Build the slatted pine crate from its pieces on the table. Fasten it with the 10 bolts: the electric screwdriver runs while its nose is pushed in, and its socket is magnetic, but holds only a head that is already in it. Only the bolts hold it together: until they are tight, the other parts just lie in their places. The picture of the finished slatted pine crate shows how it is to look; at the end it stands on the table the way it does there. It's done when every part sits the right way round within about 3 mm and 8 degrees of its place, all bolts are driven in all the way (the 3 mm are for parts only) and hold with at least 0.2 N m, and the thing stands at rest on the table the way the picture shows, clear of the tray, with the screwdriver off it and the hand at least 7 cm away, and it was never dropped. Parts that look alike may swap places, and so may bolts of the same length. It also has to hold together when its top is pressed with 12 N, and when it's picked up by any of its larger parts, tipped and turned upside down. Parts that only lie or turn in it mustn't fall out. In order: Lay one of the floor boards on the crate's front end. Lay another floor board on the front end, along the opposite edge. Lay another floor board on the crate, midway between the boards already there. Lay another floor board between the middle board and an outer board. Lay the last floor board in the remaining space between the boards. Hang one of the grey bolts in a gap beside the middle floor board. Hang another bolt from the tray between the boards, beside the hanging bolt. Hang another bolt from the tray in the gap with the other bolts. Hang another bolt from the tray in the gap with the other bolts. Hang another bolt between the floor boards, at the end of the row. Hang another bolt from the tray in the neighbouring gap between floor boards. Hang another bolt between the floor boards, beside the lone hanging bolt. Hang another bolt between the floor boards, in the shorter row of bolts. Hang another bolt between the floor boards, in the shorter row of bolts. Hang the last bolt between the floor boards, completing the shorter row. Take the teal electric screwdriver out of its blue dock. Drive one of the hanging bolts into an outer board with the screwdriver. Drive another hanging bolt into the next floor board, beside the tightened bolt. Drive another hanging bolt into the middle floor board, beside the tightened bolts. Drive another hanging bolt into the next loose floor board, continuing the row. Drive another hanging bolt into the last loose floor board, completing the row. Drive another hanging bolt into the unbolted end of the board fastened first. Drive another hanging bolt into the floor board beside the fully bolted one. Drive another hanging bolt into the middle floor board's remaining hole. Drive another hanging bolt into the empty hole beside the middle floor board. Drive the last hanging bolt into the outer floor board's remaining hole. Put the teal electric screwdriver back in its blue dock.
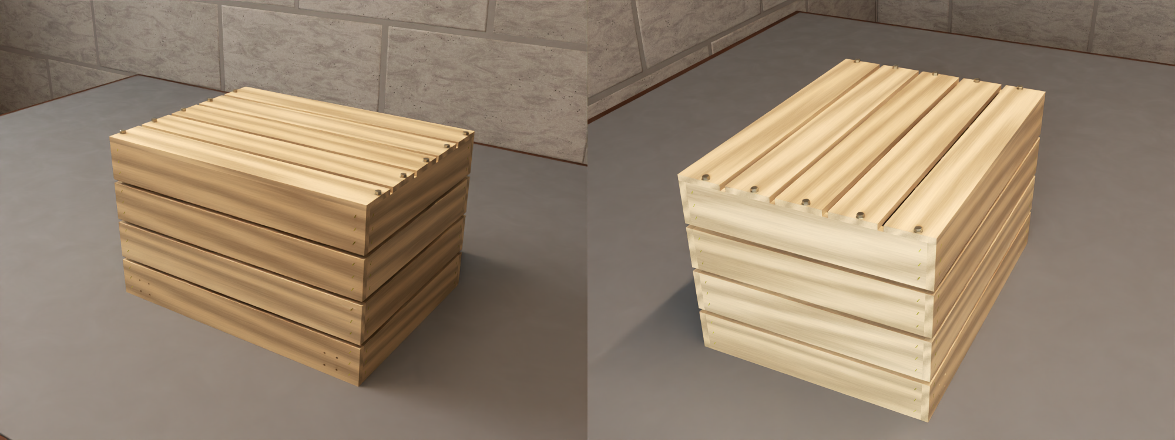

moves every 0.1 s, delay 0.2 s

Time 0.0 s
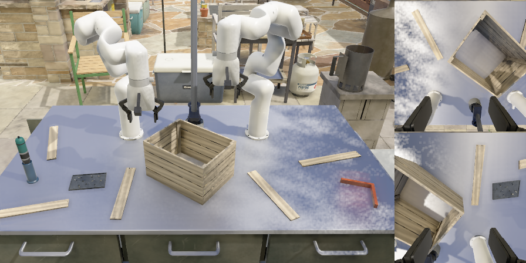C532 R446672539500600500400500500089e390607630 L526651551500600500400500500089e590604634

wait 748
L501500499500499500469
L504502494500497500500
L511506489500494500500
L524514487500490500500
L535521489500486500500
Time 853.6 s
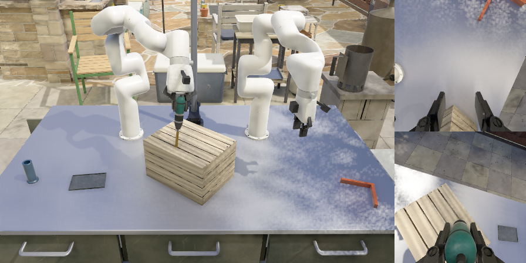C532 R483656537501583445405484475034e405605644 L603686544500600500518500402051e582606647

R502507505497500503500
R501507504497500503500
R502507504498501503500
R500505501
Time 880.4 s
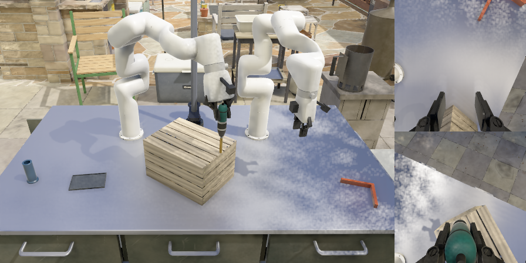C532 R522656522518590461410499457034e429607613 L603686544500600500518500402051e582606647

R500507500
R500503500
R500499500
R500499501
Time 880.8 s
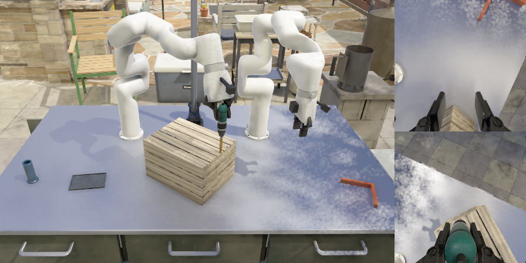C532 R522656522518590461410499457034e429607613 L603686544500600500518500402051e582606647

R501499501
R501497500
R501495500
R500494500
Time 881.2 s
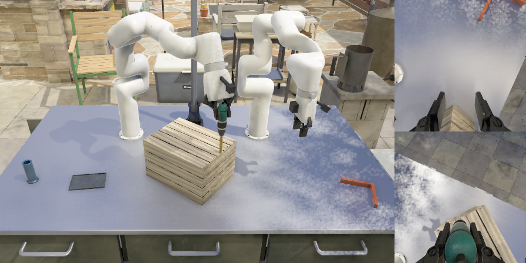C532 R522655522518590461410499457034e429607613 L603686544500600500518500402051e582606647

R500492500
R500490500
R499490500
R499492500
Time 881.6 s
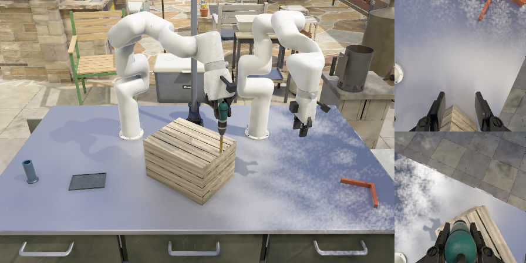C532 R523653521518590461410499457034e429607613 L603686544500600500518500402051e582606647

R493486501500501500500
R480479506500502500500
R465479509500504500500
R454484510500505500500
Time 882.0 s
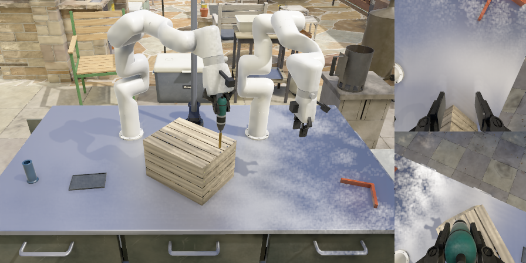C532 R520648522518590461410499457034e429607613 L603686544500600500517500402051e582606647

R449490511500505500500
R446495513501505500500
R446500515501506500500e469500531
R446504516500506501500
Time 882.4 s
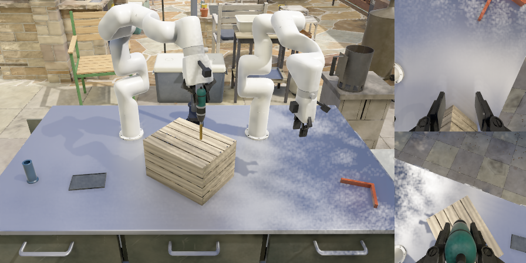C532 R500642527515590459407500464034e418604625 L603686544500600500518500402051e582606647

R451508516500505501500
R461512511500504500500
R474515506501503500500
R489511503
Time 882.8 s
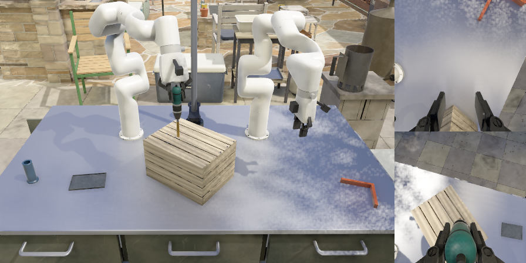C532 R478645534512590458404499471034e405605640 L603686544500600500518500402051e582606647

R498504501
R500501500500501501500
hold
hold
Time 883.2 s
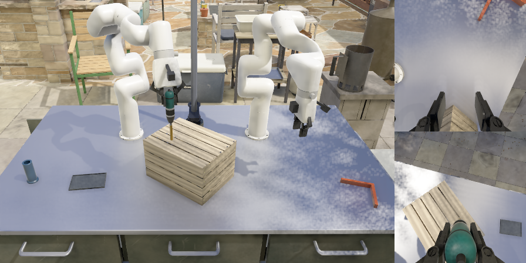C532 R473649535511590459404500473034e401606644 L603686544500600500518500402051e582606647

R500499500
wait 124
R500500501
R499504501
R499507501
